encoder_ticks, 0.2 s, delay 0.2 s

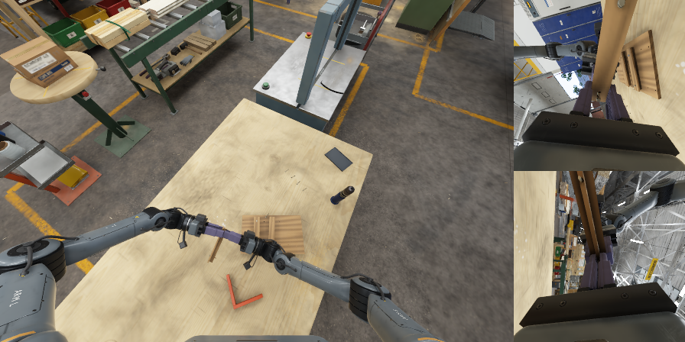R joints 10 17 -78 70 15 45 88, 299 129 162, 32 92 23, -46 -6 89, 6. L joints 45 53 -100 84 -20 56 82, 307 152 168, -22 -96 -20, 46 8 -88, 28. Torso joints 579. Base. Head 0 64. Camera 222 0 930, 44 0 -90, 0 -100 0
2164,2244,1157,2843,2219,2565,3049,6,2556,2655,907,3005,1816,2691,2981,28,579,0,0,2048,2049,2777

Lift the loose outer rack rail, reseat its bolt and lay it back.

2167,2236,1157,2842,2218,2559,3049,7,2552,2649,908,3010,1817,2685,2983,0,579,0,0,2048,2050,2777
